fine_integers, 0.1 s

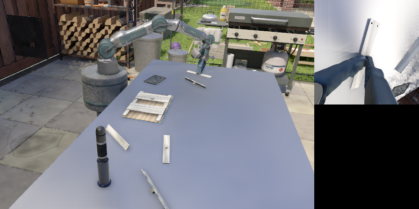R 683 165 16, -13 -37 -92, -30 -87 39, 6. Base. Camera 832 -1678 668, -21 86 -45, 97 26 4
68286,16504,1565,27080,-4604,-977,555,0,0,0

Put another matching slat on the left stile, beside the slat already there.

68255,16520,2301,27031,-4837,-1040,312,1,12,2
